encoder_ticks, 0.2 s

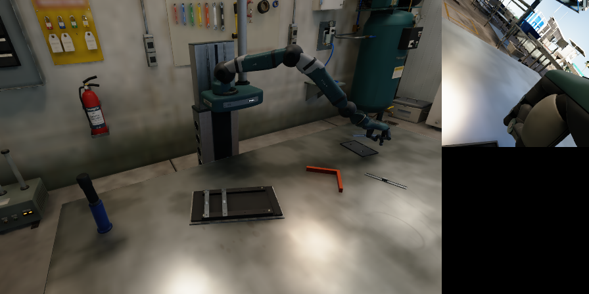R joints -44 70 67 -13 0, 607 544 50, 23 21 -95, 68 66 31, 0, tips 21 44 80, 18 47 124, 6 44 74. Torso joints 645. Base. Camera 1212 -543 600, -81 35 -47, 42 91 -5
1550,2847,2815,1900,2045,0,21,44,80,18,47,124,6,44,74,645,0,0,2048

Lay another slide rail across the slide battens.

1543,2871,2808,1885,2049,0,21,44,81,17,48,124,6,44,74,645,0,0,2048
